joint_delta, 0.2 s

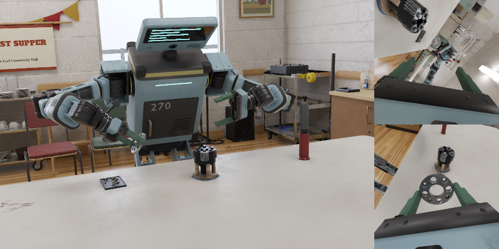R joints 102 65 -74 95 -48 67 -95, 513 -246 916, -2 81 -59, 92 25 31, 80. L joints 83 53 -53 114 -54 42 -120, 482 82 988, 8 -97 -21, 41 -16 90, 102. Torso joints 359. Base. Camera 1865 -479 1247, -94 29 -20, 31 95 -5

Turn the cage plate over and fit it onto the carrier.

R462481528544553427506490 L459463528480541501443500
